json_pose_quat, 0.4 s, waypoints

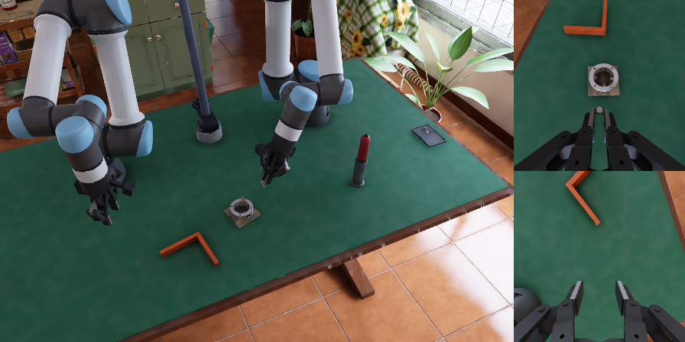R 430 -400 962, 1 0 -100, 87 -50 0, 46. L 414 71 882, 11 -49 -87, -97 -23 0, 11. Camera 1264 -281 1825, -66 25 -71, 38 92 -4
{"right": {"position": [0.430, -0.400, 0.962], "rotation": [0.000, 0.866, 0.500, 0.003], "gripper": 0.046}, "left": {"position": [0.414, 0.071, 0.882], "rotation": [0.160, 0.757, -0.601, 0.203], "gripper": 0.011}}

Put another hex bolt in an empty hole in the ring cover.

{"right": {"position": [0.431, -0.400, 0.962], "rotation": [-0.003, 0.865, 0.501, 0.000]}, "left": {"position": [0.436, 0.022, 0.855], "rotation": [0.211, 0.744, -0.571, 0.276], "gripper": 0.007}}
